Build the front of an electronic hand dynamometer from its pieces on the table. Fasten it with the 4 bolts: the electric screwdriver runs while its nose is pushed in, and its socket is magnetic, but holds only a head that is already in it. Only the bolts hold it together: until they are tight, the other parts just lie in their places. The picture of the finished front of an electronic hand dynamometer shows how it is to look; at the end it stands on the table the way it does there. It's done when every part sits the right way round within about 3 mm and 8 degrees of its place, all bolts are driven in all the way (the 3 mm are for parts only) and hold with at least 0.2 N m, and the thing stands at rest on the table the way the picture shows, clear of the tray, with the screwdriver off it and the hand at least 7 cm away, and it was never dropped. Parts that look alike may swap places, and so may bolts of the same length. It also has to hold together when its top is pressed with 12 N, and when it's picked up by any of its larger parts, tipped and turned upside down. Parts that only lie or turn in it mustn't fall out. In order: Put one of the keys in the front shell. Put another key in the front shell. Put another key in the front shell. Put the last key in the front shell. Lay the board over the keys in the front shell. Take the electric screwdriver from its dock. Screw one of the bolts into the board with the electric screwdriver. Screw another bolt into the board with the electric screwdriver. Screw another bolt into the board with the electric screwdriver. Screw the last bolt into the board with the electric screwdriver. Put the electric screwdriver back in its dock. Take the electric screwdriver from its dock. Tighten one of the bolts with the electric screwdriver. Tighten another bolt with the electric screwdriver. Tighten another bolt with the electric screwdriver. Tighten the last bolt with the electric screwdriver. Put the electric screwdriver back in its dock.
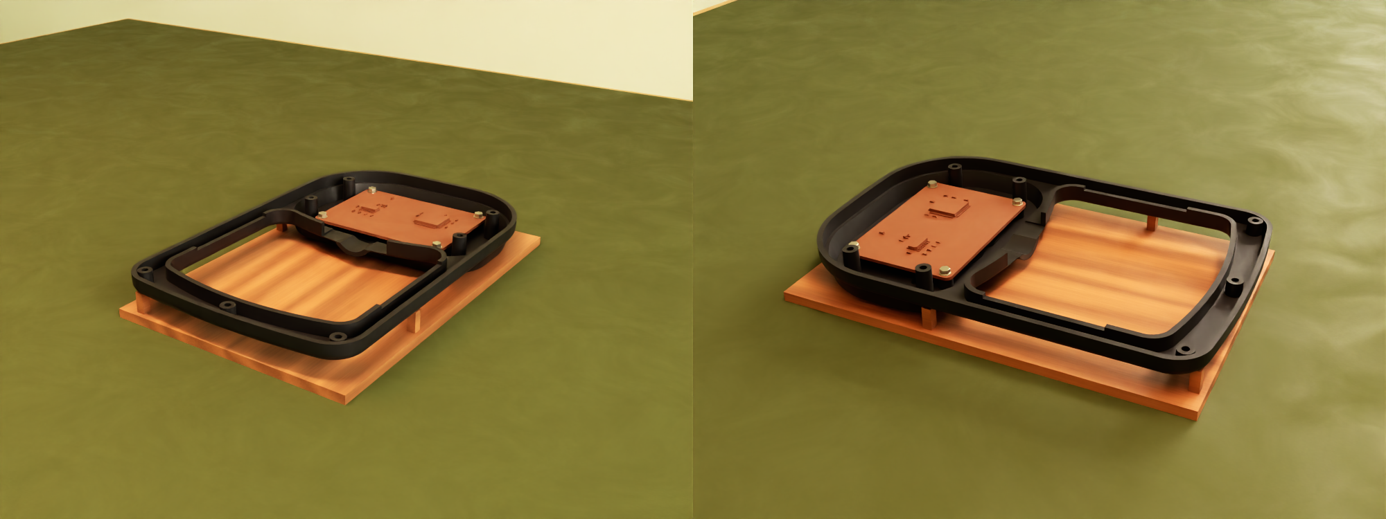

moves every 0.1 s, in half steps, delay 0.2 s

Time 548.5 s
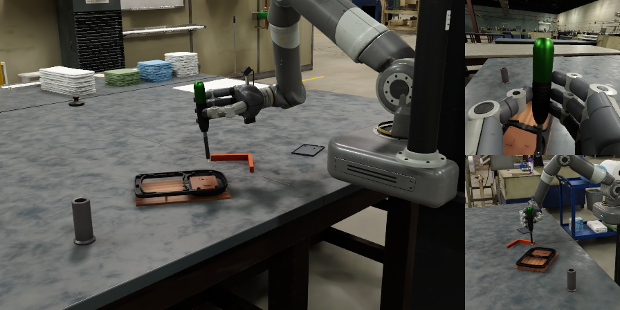C517 R477584620410506458458500591024t500474676i530521678m500521678r470521678e534498594

R488524480497504507500e485524505
R495522489499502504500
R499518494
R502512500
R500508500
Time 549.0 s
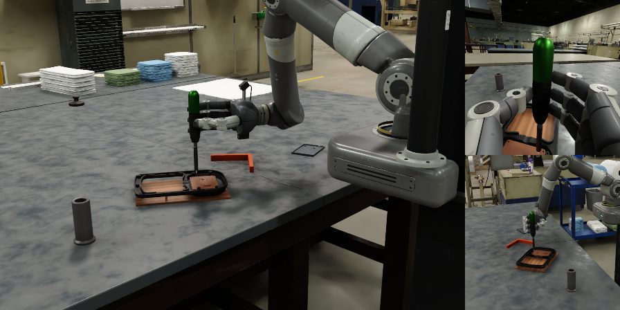C517 R473590614407498463463500593024t500474676i530521678m500521678r470521678e530504595

R500504500
hold
hold
hold
hold
hold
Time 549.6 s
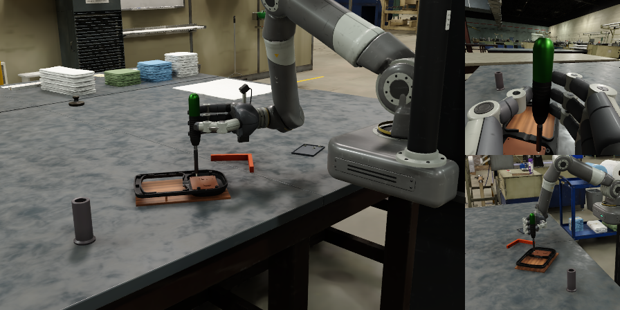C517 R473592614407498463463500593024t500474676i530521678m500521678r470521678e530505596

hold
hold
hold
hold
hold
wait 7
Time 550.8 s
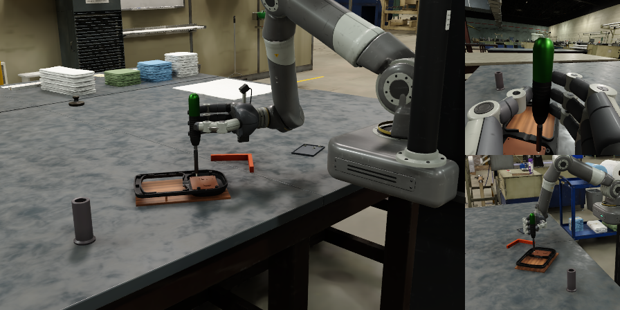C517 R473592614407498463463500593024t500474676i530521678m500521678r470521678e530505596

hold
hold
hold
hold
hold
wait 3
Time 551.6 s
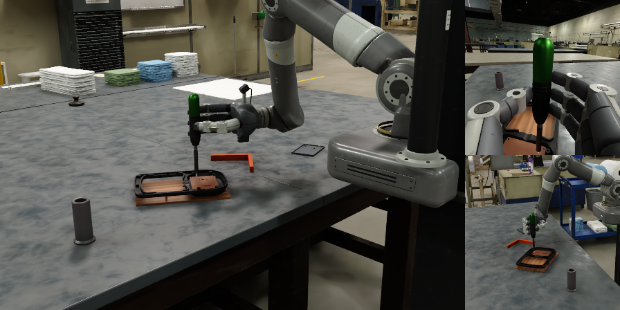C517 R473592614407498463463500593024t500474676i530521678m500521678r470521678e530505596

hold
hold
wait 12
R500500500
R500504500
R500506500
